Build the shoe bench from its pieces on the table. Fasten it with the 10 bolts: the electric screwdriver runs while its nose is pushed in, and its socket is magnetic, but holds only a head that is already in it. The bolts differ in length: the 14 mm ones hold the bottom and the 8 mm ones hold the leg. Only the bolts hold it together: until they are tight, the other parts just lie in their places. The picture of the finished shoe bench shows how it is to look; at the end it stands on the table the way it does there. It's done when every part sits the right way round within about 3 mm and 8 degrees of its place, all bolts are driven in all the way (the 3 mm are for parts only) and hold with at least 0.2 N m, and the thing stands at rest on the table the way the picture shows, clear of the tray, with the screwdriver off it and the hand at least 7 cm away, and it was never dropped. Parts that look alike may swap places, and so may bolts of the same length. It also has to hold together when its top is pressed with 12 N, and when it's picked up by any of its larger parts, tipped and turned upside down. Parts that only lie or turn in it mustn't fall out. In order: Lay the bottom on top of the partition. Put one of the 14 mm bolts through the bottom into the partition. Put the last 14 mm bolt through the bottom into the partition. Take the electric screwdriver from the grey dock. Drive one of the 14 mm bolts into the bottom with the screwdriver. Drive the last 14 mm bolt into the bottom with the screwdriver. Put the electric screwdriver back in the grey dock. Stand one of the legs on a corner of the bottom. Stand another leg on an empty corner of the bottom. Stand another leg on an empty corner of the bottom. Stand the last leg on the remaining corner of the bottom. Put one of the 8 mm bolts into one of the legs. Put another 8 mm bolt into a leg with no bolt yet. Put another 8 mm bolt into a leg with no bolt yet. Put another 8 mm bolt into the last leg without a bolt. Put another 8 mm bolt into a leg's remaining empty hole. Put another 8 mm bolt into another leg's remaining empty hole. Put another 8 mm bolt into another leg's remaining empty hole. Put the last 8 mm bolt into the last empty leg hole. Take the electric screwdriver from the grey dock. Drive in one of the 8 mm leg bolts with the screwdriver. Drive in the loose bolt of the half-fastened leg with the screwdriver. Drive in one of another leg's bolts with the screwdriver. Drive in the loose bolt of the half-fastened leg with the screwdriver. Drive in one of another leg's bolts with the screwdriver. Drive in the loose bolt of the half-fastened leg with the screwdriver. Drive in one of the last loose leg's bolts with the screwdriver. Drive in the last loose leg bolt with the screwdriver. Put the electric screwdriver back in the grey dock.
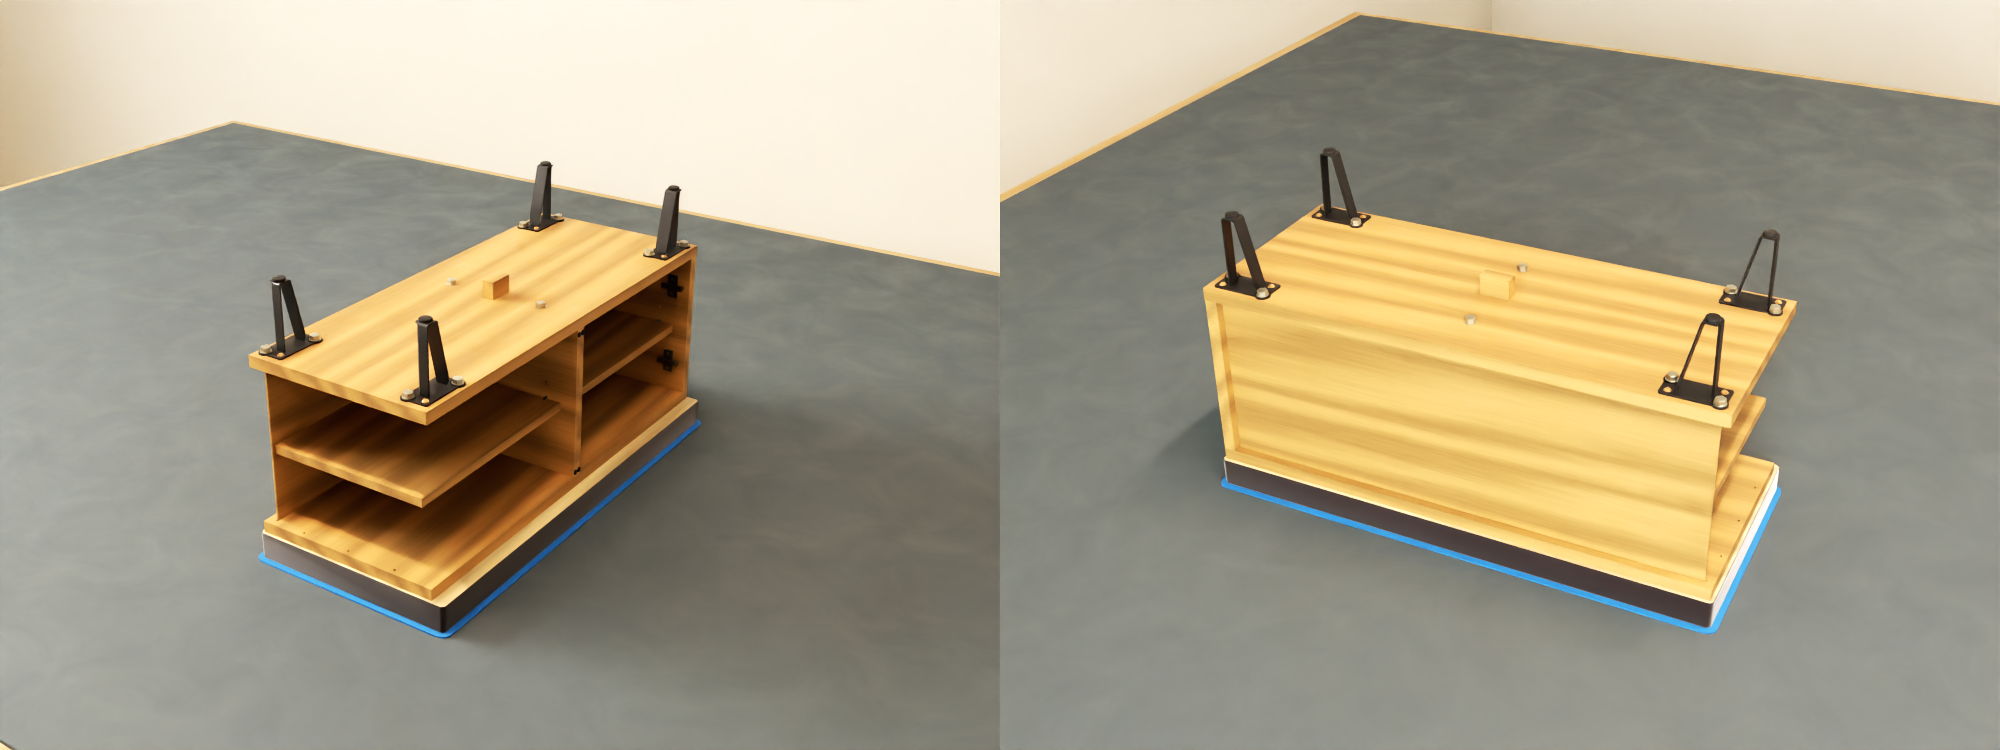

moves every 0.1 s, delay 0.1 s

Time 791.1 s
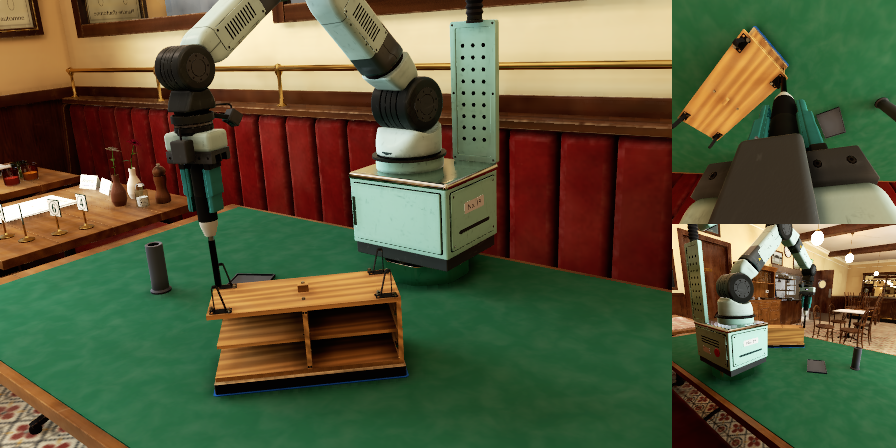C517 R441569522502600499412502547033e491473575

hold
R500506501
hold
R501505501
hold
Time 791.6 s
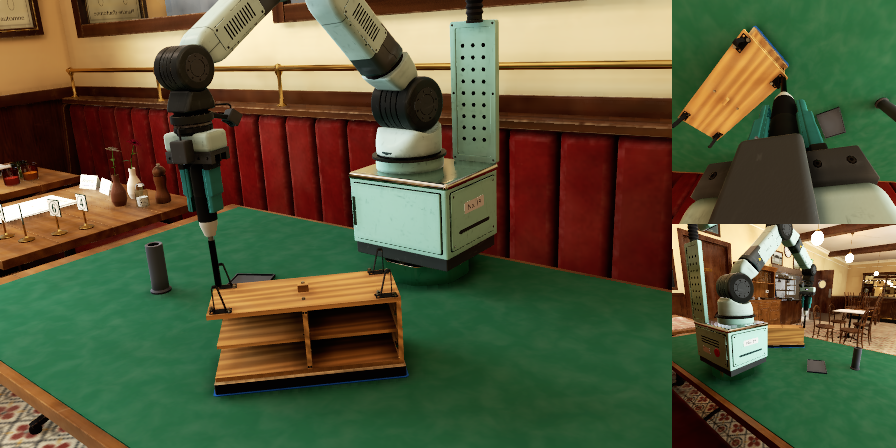C517 R441569522502600499412502547033e491474575

hold
hold
hold
hold
hold
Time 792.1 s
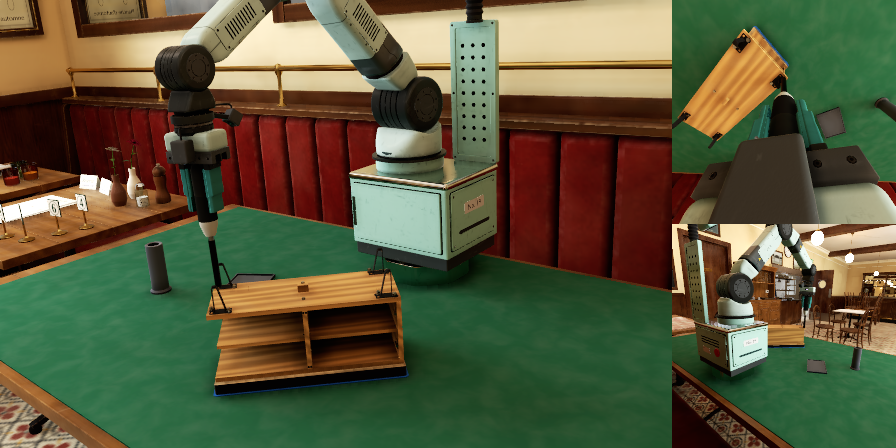C517 R441569522502600499412502547033e491473575

hold
hold
hold
hold
hold
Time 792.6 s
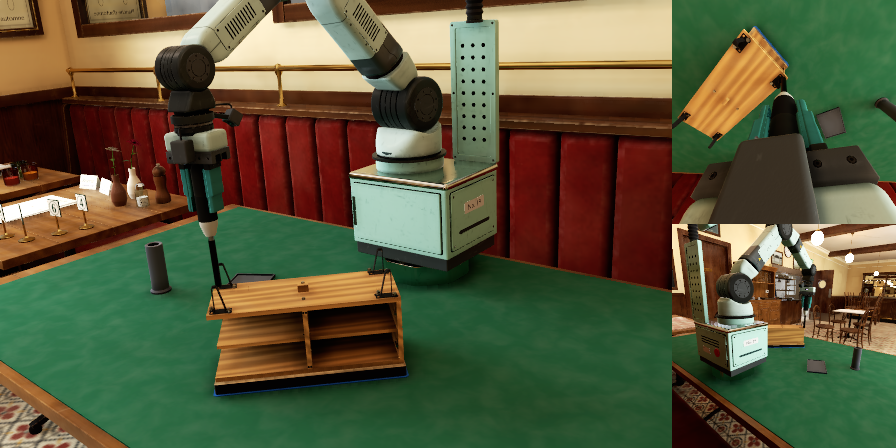C517 R441569522502600499412502547033e491473575

hold
hold
hold
hold
hold
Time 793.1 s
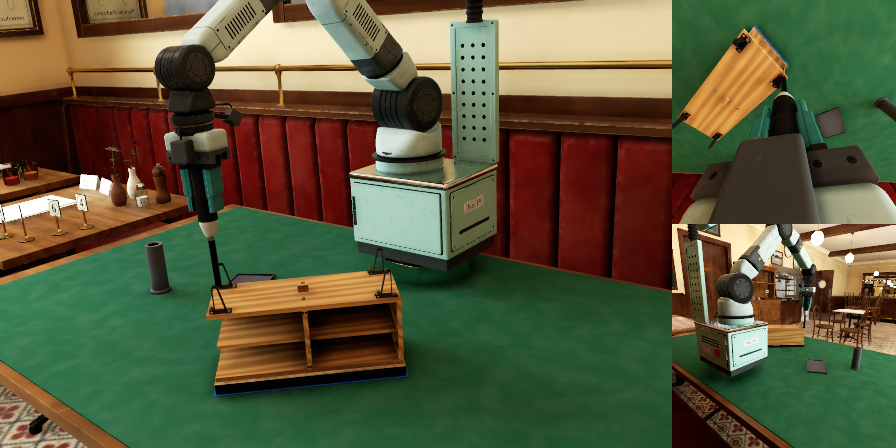C517 R441569522502600499412502547033e491473575

hold
hold
hold
hold
hold
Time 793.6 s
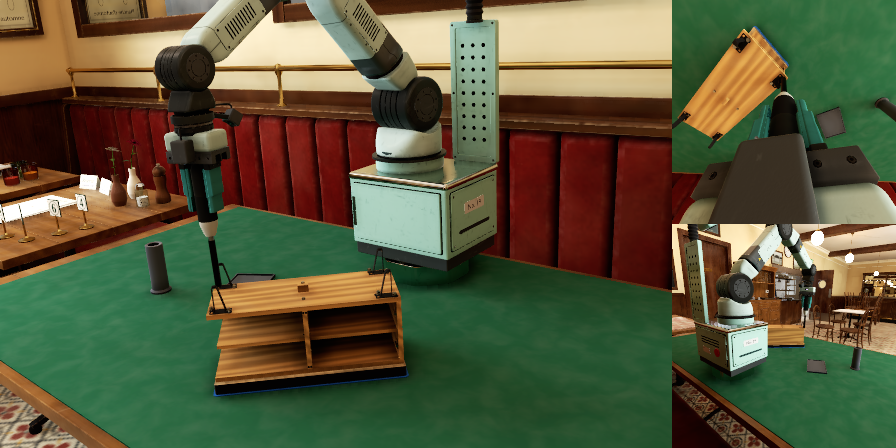C517 R441569522502600499412502547033e491473575

hold
hold
hold
hold
hold
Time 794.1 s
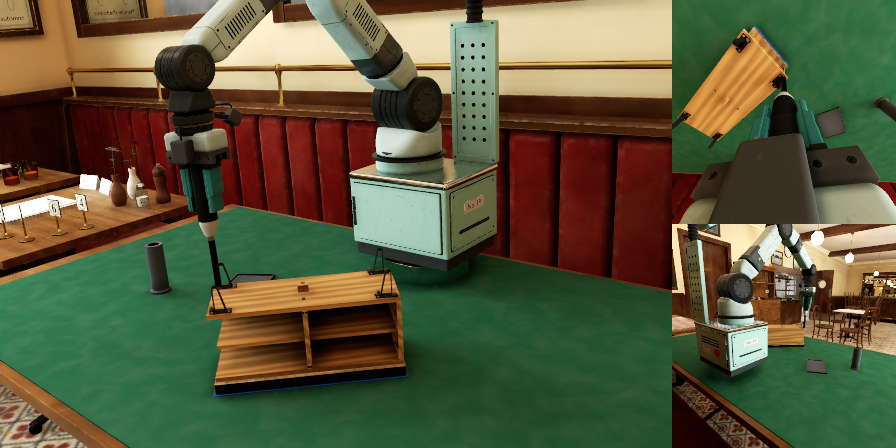C517 R441569522502600499412502547033e491473575

hold
hold
hold
hold
hold
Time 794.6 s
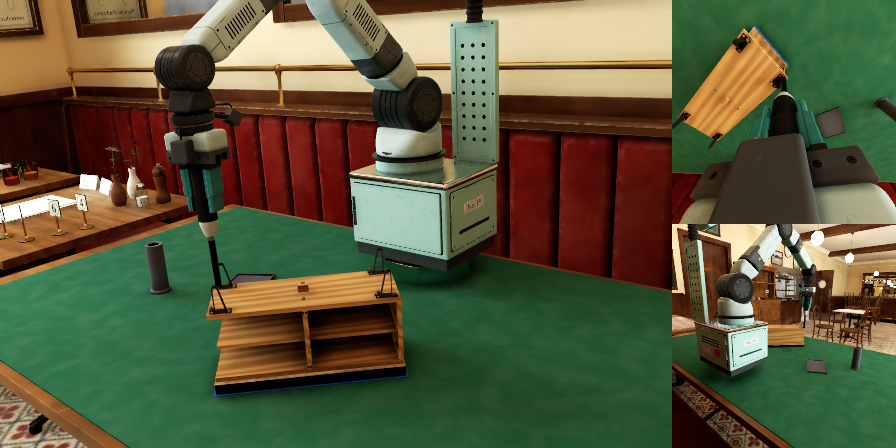C517 R441569522502600499412502547033e491473575

hold
hold
hold
hold
hold
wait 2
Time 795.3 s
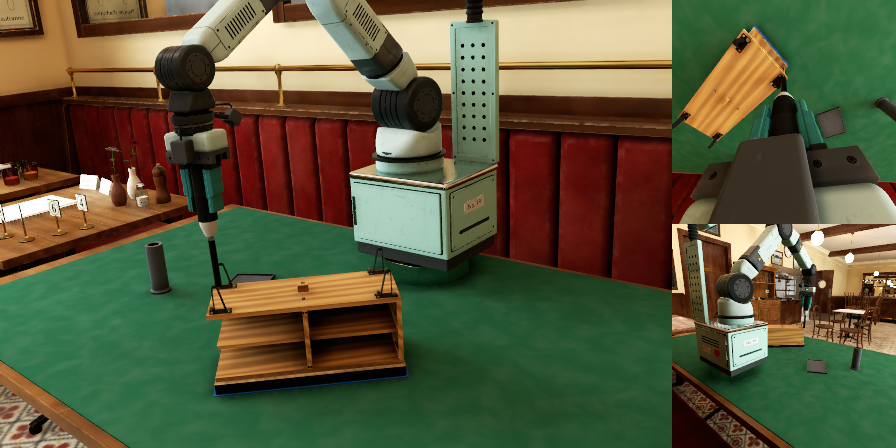C517 R441569522502600499412502547033e491473575

hold
hold
hold
hold
hold
hold
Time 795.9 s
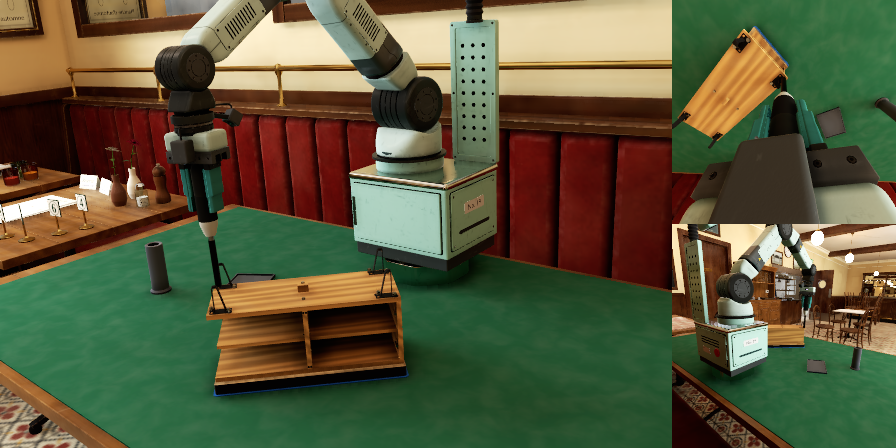C517 R441569522502600499412502547033e491473575

hold
hold
hold
hold
hold
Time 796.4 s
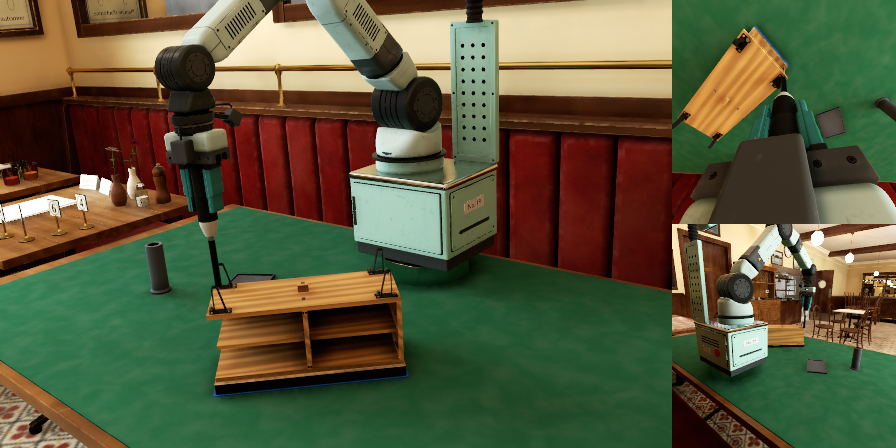C517 R441569522502600499412502547033e491473575

hold
hold
hold
hold
hold
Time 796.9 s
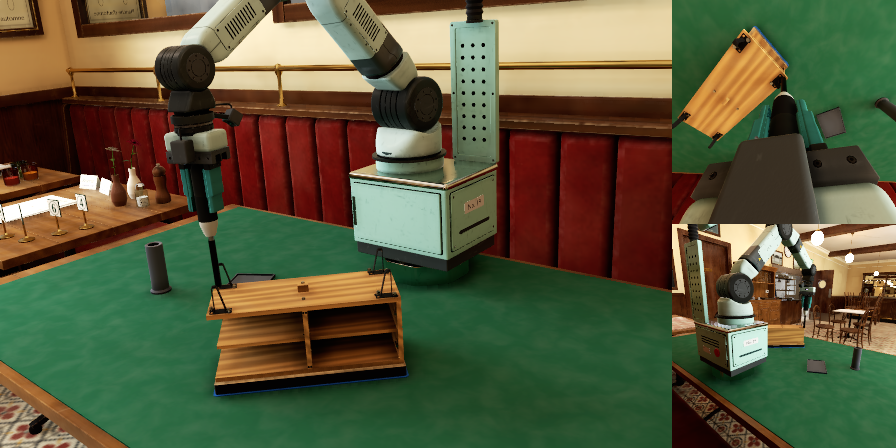C517 R441569522502600499412502547033e491473575

hold
hold
hold
hold
hold
